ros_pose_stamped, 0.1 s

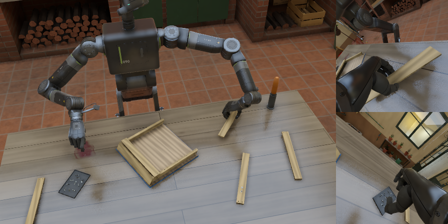R 491 -303 173, 26 -1 -97, 97 -1 26, 30, tips 15 16 107, 16 79 107, 6 44 74, -10 41 66, -21 39 60. L 307 515 56, -3 3 -100, 66 75 1, 31, tips 15 -23 125, 20 -68 126, 4 -68 126, -13 -68 122, -28 -64 109. Base. Camera 1644 -32 1415, -73 10 -68, 17 98 -4
right_pose: {position: {x: 0.4907, y: -0.3030, z: 0.1727}, orientation: {x: 0.704, y: 0.698, z: 0.088, w: 0.095}}
right_gripper: {position: 0.0305}
right_thumb: {thumb_x: 0.0154, thumb_y: 0.0158, thumb_z: 0.1069}
right_index: {index_x: 0.0158, index_y: 0.0788, index_z: 0.1075}
right_middle: {middle_x: 0.0063, middle_y: 0.0438, middle_z: 0.0738}
right_ring: {ring_x: -0.0101, ring_y: 0.0407, ring_z: 0.0656}
right_little: {little_x: -0.0210, little_y: 0.0395, little_z: 0.0595}
left_pose: {position: {x: 0.3073, y: 0.5149, z: 0.0558}, orientation: {x: -0.352, y: -0.936, z: -0.011, w: 0.019}}
left_gripper: {position: 0.0305}
left_thumb: {thumb_x: 0.0154, thumb_y: -0.0227, thumb_z: 0.1245}
left_index: {index_x: 0.0204, index_y: -0.0681, index_z: 0.1257}
left_middle: {middle_x: 0.0037, middle_y: -0.0683, middle_z: 0.1257}
left_ring: {ring_x: -0.0127, ring_y: -0.0684, ring_z: 0.1217}
left_little: {little_x: -0.0280, little_y: -0.0638, little_z: 0.1091}
base: {forward: 0.0000, left: 0.0000, turn_left: 0.000}

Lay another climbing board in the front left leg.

right_pose: {position: {x: 0.4902, y: -0.3031, z: 0.1729}, orientation: {x: 0.704, y: 0.698, z: 0.088, w: 0.096}}
right_gripper: {position: 0.0302}
right_thumb: {thumb_x: 0.0147, thumb_y: 0.0163, thumb_z: 0.1067}
right_index: {index_x: 0.0158, index_y: 0.0785, index_z: 0.1072}
right_middle: {middle_x: 0.0064, middle_y: 0.0436, middle_z: 0.0736}
right_little: {little_x: -0.0209, little_y: 0.0395, little_z: 0.0596}
left_pose: {position: {x: 0.3085, y: 0.5076, z: 0.0951}, orientation: {x: -0.342, y: -0.940, z: -0.009, w: 0.019}}
left_gripper: {position: 0.0160}
left_thumb: {thumb_x: 0.0156, thumb_y: -0.0379, thumb_z: 0.1214}
left_index: {index_x: 0.0202, index_y: -0.0588, index_z: 0.1235}
left_middle: {middle_x: 0.0040, middle_y: -0.0633, middle_z: 0.1242}
left_ring: {ring_x: -0.0124, ring_y: -0.0671, ring_z: 0.1217}
left_little: {little_x: -0.0278, little_y: -0.0645, little_z: 0.1091}
base: {forward: 0.0000, left: 0.0002, turn_left: 0.000}
